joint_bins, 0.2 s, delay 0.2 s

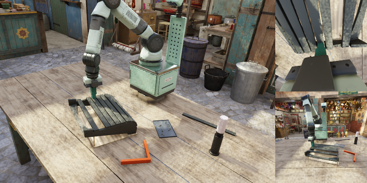R joints 23 44 20 117 -35 25 -50, 418 -78 112, 0 0 -100, 96 -27 0, 0. Camera 998 838 713, -63 -62 -47, -71 70 5

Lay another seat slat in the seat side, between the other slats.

129 124 131 130 130 130 127 0
